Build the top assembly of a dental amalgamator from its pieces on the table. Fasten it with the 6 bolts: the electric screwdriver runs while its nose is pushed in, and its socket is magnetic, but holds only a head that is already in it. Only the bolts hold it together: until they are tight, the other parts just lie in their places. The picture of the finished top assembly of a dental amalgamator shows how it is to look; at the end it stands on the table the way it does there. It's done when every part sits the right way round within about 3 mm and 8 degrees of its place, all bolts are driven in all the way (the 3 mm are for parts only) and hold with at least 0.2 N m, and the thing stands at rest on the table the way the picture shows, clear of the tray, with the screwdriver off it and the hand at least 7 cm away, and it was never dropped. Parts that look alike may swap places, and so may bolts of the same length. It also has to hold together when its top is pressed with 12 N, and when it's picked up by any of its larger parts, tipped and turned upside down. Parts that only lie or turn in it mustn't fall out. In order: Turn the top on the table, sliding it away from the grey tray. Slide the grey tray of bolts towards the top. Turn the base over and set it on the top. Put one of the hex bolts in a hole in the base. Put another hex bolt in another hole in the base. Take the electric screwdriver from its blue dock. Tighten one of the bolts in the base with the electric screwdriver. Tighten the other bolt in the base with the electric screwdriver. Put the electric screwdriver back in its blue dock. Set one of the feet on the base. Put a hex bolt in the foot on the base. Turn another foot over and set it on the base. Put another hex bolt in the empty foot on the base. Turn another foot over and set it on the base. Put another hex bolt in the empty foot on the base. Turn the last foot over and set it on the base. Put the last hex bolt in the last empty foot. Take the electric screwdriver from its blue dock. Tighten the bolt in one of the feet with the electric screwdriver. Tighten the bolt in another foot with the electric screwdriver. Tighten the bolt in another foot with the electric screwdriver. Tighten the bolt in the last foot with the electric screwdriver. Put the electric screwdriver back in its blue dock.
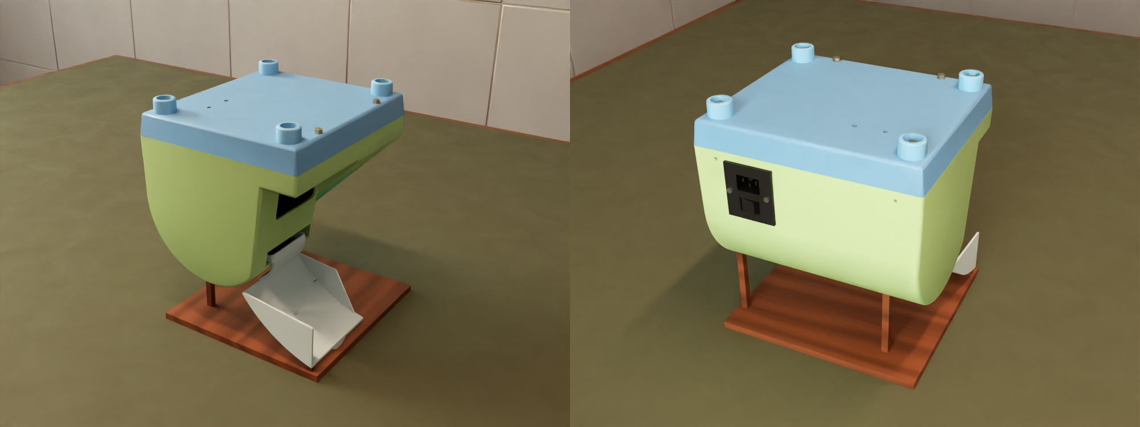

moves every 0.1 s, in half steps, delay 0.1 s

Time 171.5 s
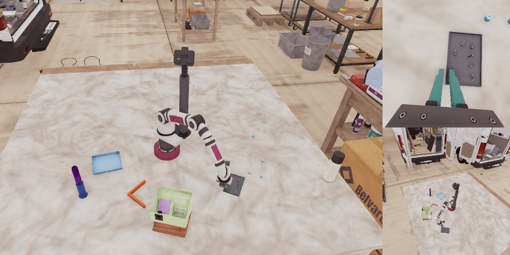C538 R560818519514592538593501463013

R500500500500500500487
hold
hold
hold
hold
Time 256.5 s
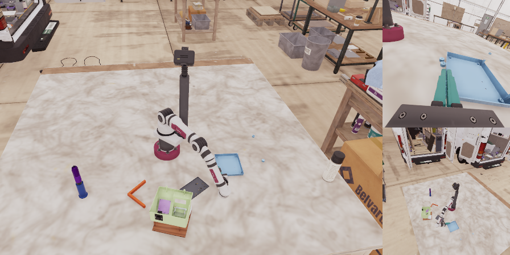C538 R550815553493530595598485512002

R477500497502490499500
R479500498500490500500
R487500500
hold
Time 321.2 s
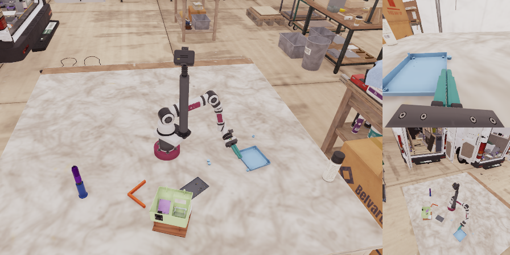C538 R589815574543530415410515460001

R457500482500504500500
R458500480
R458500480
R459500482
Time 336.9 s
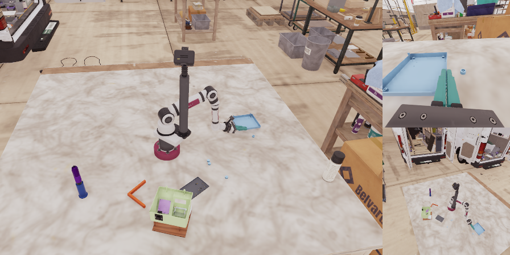C538 R609810644591530529526515405001

R503526488500504500500
R504520485500506500500
R504512485502508499500
R504502485502508499500
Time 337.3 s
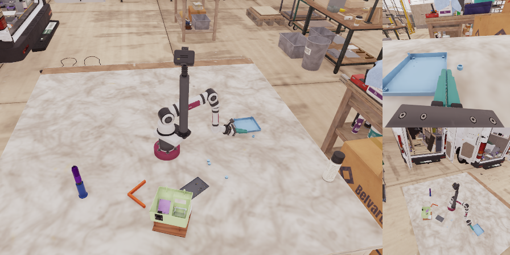C538 R610815641592530526522515404001

R503500483501508502500
R504500480501508502500
R504500480500510500500
R504500480500510500500
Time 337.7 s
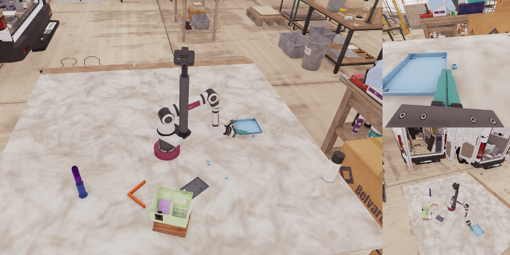C538 R611815637593531521516516403001

R503500479500510500500
R503500477500510500500
R503500477500512500500
R504498476500512500500
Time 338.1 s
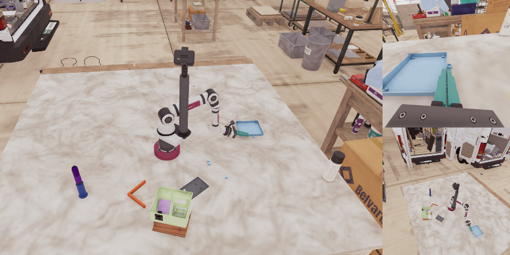C538 R612815633594531513509516402001

R502498475500512500500
R501500473500514500500
R500500471502514499500
R501500469501514497500
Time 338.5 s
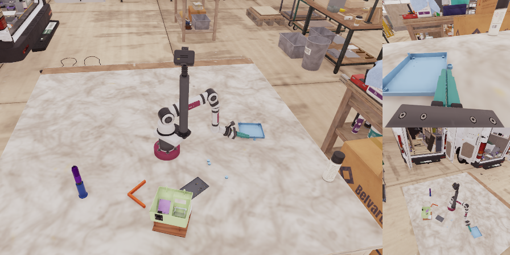C538 R612815627595531504499515401001

R501500469499516498500
R499500470500516500500
R498500468500516500500
R498500466500516500500
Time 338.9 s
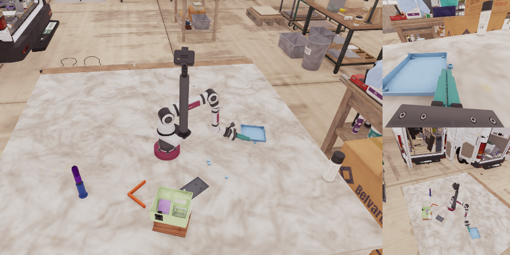C538 R612815620595530493488516402001

R495500465500516500500
R495500465500518500500
R493500466500518500500
R491500467500518500500
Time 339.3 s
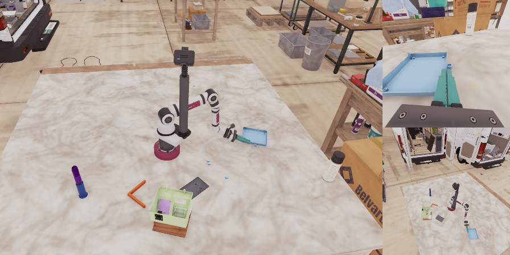C538 R611815613593531481476515404001

R491500467500516500500
R489500467500516500500
R489500467500518500500
R489500467500518500500
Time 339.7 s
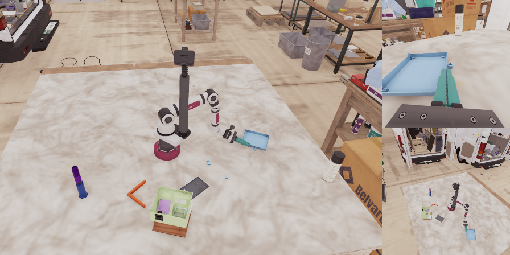C538 R609815605590531470465515408001

R488500468500518500500
R485500467499518498500
R484498470499516498500
R482498471500516500500
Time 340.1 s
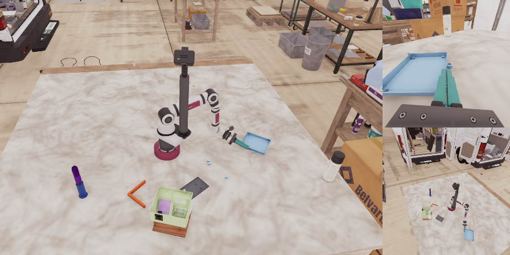C538 R606815598586530459453515413001

R482498471500518500500
R483500473500518500500
R481500473502516499500
R479498472502516499500
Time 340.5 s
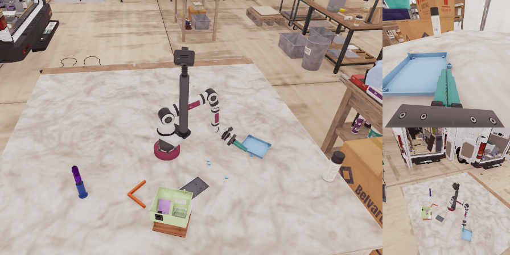C538 R602815592580531448442515420001

R479498472500518500500
R477498473499518498500
R476500476499518498500
R475500479500518500500
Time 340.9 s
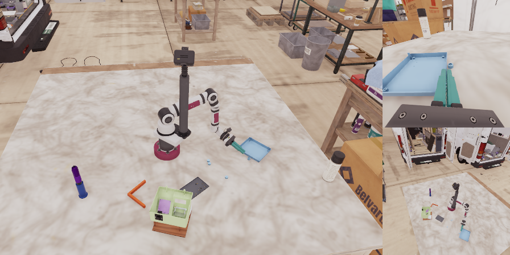C538 R597815586573530439433516428001

R473500479500516500500
R473500479500516500500
R471500480500518500500
R469500481500518500500
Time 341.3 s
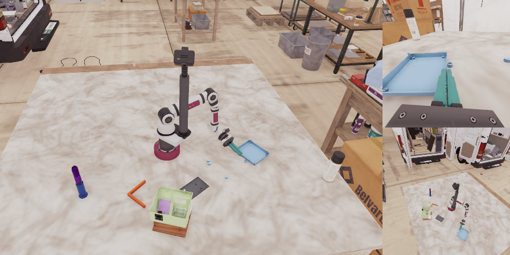C538 R592815582565530430424516436001

R470500483500518500500
R470500483500516500500
R468502484500516500500
R467502485500518500500
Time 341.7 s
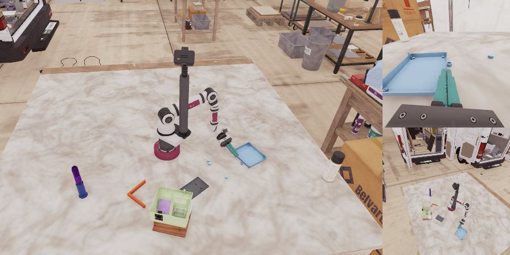C538 R585815578556531423417516446001

R467500486498518501500
R466498487498516501500
R466498487500518500500
R466498489499518498500
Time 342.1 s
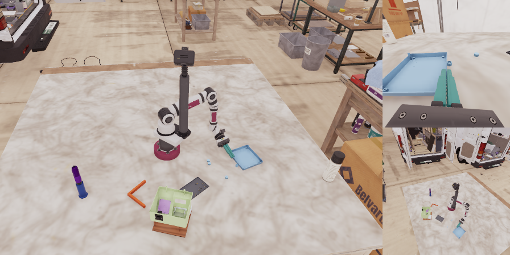C538 R577815575545530416411515457001

R466500489499516498500
R465500490500516500500
R463500491500518500500
R461502492500518500500
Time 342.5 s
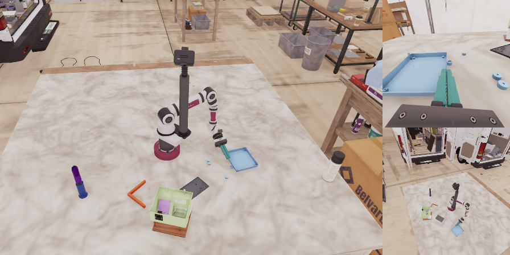C538 R570815573535530411406515468001

R460502494500518500500
R461500496500518500500
R462500498500516500500
R464502499500516500500
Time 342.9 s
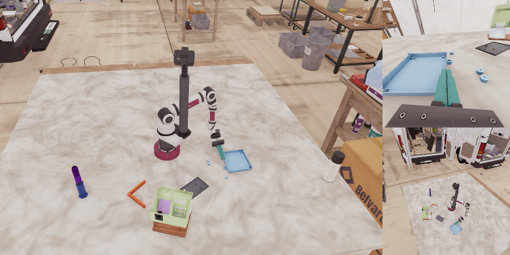C538 R561815572523530407403515481001

R469502499500514500500
R477500497500510500500
R486498498
hold
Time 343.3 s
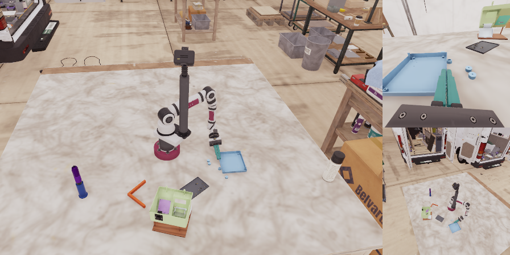C538 R555815571515530406402515489001

R500500500
hold
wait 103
R508494503499498498500
R519484507499492498500
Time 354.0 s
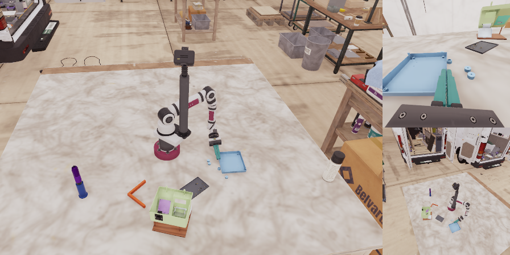C538 R555815571515530406402515489001

R523474512500490500500
R522464514498490501500
R525458517501490497500
R532458523507492490500
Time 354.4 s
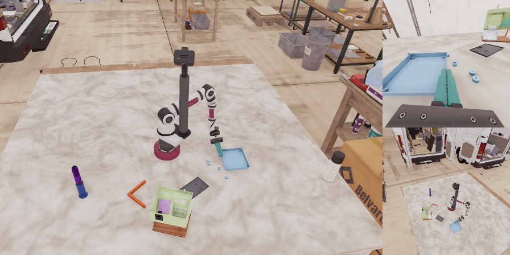C538 R559810573521530407403515483001

R545454530512492483500
R558450540519490478500
R567446546521490475500
R573444553522490472500
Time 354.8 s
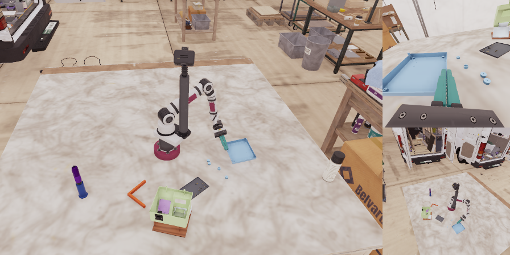C538 R569800580530536412406527479001

R572442555522490470500
R568442557523490469500
R567442555524490471500
R566440553522490472500
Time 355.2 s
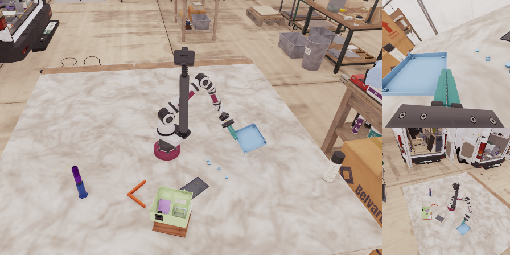C538 R584788592545543421416550479001

R567436555524490471500
R563432555524492471500
R560426554524492471500
R555424552524490471500
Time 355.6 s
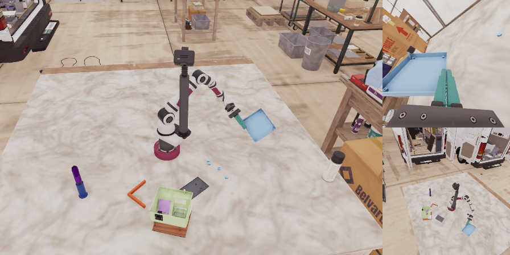C538 R598774603558546433429569486001

R553418548524490471500
R549414545524492471500
R546410543522492472500
R540406543522492472500
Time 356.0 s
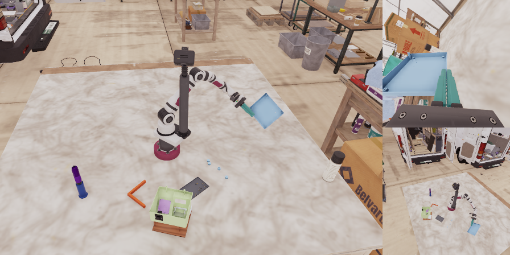C538 R609757614571544444445584496001

R533402542523492474500
R527398540521492475500
R524394537521492473500
R519394533521492473500
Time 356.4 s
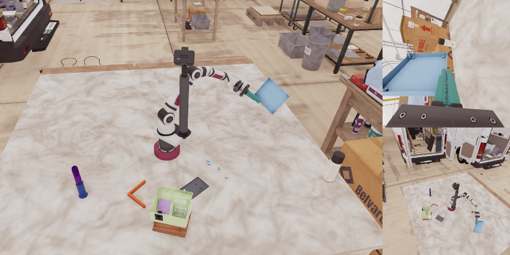C538 R617736623581538455461592508001

R515394528521492475500
R513392525521492475500
R509390520519492474500
R503390516519492474500
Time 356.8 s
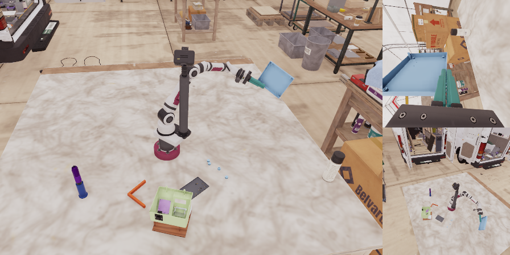C538 R620712629589529465478595522001

R498390514520492476500
R492390512518492476500
R487390510518492476500
R485388507518492476500
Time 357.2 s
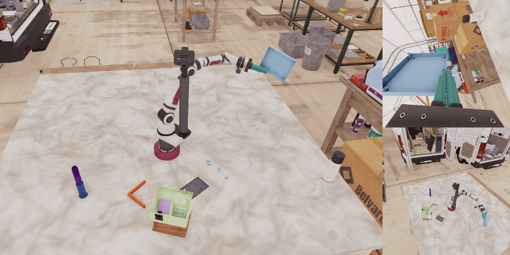C538 R620689633595517474493594535001

R482388504518494476500
R478390499518494476500
R474392496517492475500
R468390493515492475500
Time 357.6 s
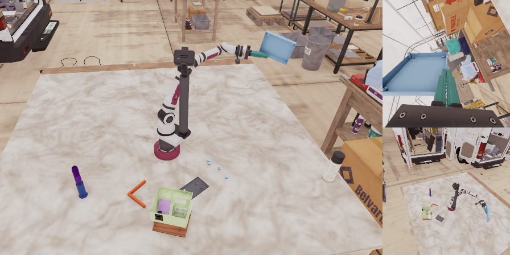C538 R616665634598504480506588547001

R465392490516494477500
R462394489516494477500
R456396485515492475500
R452398482513492476500
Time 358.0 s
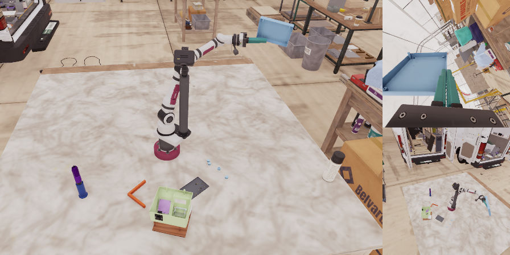C538 R609641632598490484518579558001

R450400477513494476500
R446402474515494475500
R444406473516494477500
R443408471514494478500
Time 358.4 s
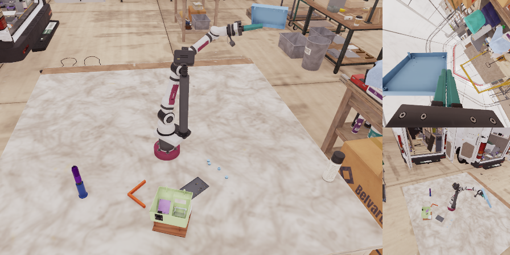C538 R598620627596475487527568568001

R440412470512494477500
R436414466513496476500
R432416463513494476500
R430418462513494476500
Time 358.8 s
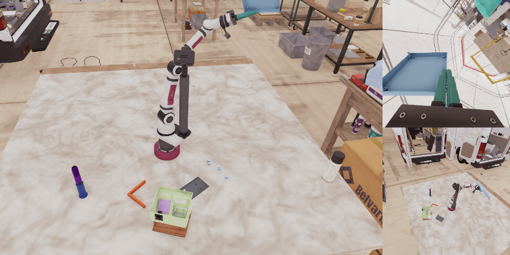C538 R584601620591461488534556576001

R427422461512496477500
R424428460512496479500
R422432459514494478500
R421436457513494476500
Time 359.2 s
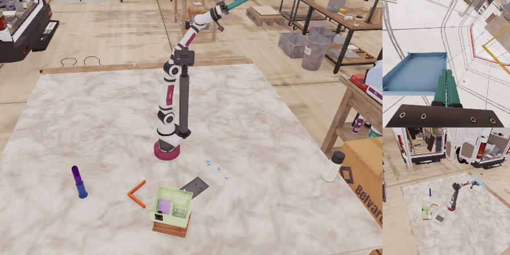C538 R569584612584448487539542582001

R422440454512496477500
R420444446512500477500
R420446440512500477500
R421448437510502478500
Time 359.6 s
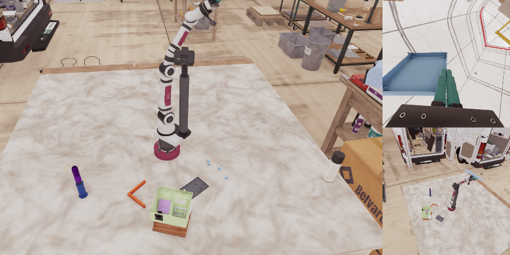C538 R551571602575436483543527586001

R422452435510506478500
R420456431512508477500
R420462431512510477500
R418464432510514478500
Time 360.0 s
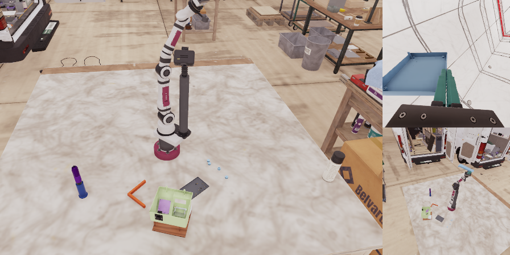C538 R534561587563426476549513586001

R416468433509518476500
R411472431509520476500
R410476438505524478500
R411480444503528477500
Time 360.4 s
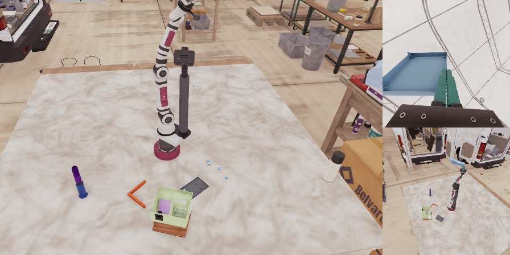C538 R516554573546419464559498580001

R415482453503532477500
R422484463502534479500
R428486473498534481500
R435490484495534485500
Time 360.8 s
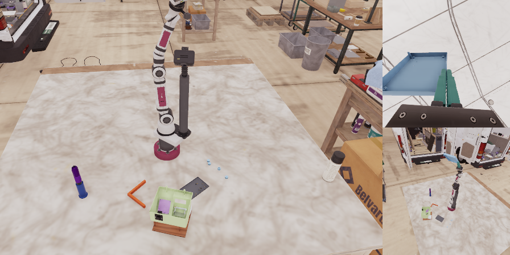C538 R497550562523414455574486565001

R439492491495534485500
R439490497493534485500
R438490504492534486500
R441492510490534487500
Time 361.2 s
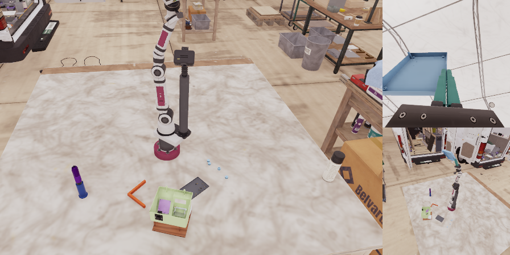C538 R483547560502410456586479546001

R444492517488534488500
R447490524487534491500
R452490531485534491500
R459492534484534494500
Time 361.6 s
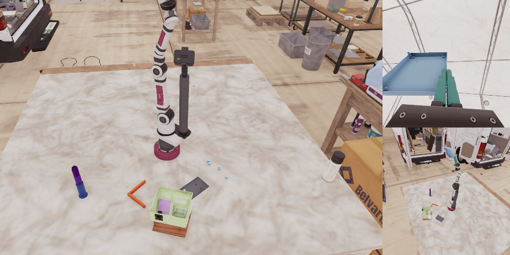C538 R470545563484408466593474525001

R463494539484534494500
R470494545483534497500
R481496535487526500500
R490498518
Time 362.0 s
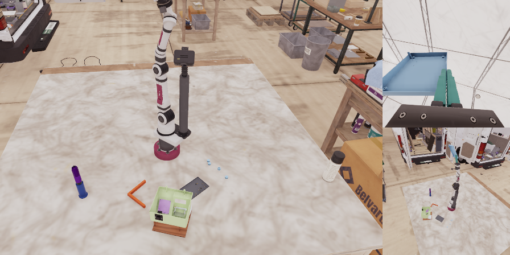C538 R462544572473405483596472503001

hold
hold
hold
hold
